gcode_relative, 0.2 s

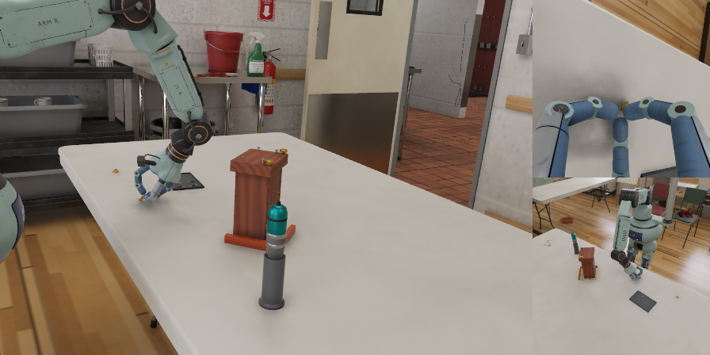R 434 251 18, -42 39 -82, 33 91 27, 8, tips 0 -12 133, 10 5 133, -11 5 133. Base. Camera 31 -1029 494, 50 82 -29, 86 -51 6

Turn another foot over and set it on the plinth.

G91 G1 X0.2 Y1.6 Z2.3 A-6.5 B-3.7 C1.2 S7.8
M100 (thumb) 0.0 1.3 -0.1
M100 (middle) 0.5 1.0 -0.3
